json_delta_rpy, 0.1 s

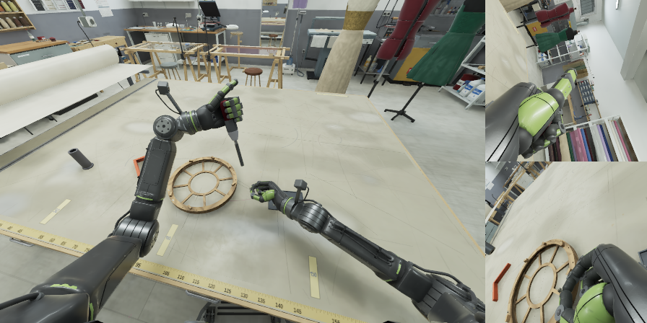R 439 -24 878, 13 96 -23, 94 -20 -27, 0, tips 19 41 105, 19 53 107, 7 45 62, -10 43 56, -22 42 51. L 512 -6 1176, -36 -86 35, -89 44 16, 0, tips 65 -95 79, 22 -35 68, 5 -33 68, -11 -32 68, -29 -45 76. Base. Head 0 45. Camera 104 -1 1366, 70 0 -71, 0 -100 0

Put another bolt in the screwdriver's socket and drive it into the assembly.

{"right": {"position": {"x": -0.3, "y": 0.9, "z": 0.2}, "rotation": {"roll": 0.9, "pitch": 0.0, "yaw": -1.3}}}
